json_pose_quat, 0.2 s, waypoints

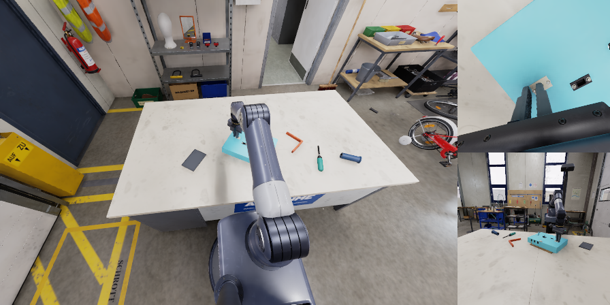R 701 26 80, 0 0 -100, -72 -69 0, 11. Base. Head -6 54. Camera 15 146 842, 58 -6 -81, -10 -99 0
{"arm": {"position": [0.701, 0.026, 0.080], "rotation": [0.000, 0.919, -0.394, -0.002], "gripper": 0.011}, "base": [0.000, 0.000, 0.000], "head": [-0.103, 0.941]}

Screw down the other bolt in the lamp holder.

{"arm": {"position": [0.700, 0.027, 0.080], "rotation": [0.001, 0.871, -0.492, -0.002]}}
